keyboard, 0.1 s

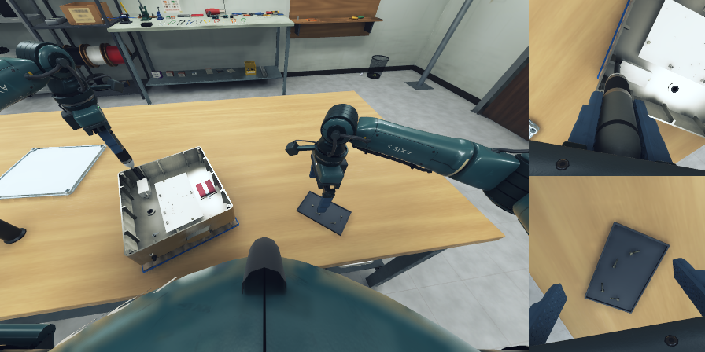R 146 417 323, 0 100 0, -1 0 100, 110. L -412 332 412, 2 100 2, 65 0 -76, 29. Base. Head 0 48. Camera 535, 0 74 67, 100 0 0

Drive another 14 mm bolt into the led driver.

L> x14
